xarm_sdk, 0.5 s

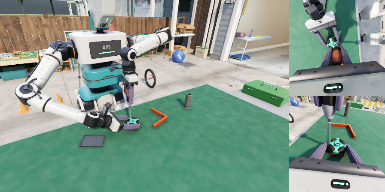R 442 -5 17, 0 89 -46, 100 0 -1, 77. L 410 -4 153, -1 0 -100, -99 17 1, 30. Base. Camera 1038 -371 583, -70 53 -48, 59 81 2
right.set_servo_cartesian([441.9, -4.9, 17.3, -178.8, -62.3, 88.9])
right.set_gripper_position(511)
left.set_servo_cartesian([410.0, -3.7, 153.5, 179.5, 0.1, -99.7])
left.set_gripper_position(201)
base.move(0.0, 0.0, 0.0)

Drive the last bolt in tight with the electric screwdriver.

right.set_servo_cartesian([441.3, -5.4, 13.7, -177.8, -62.0, 88.1])
right.set_gripper_position(446)
left.set_servo_cartesian([409.9, -3.6, 158.1, 179.7, 0.1, -99.8])
left.set_gripper_position(135)
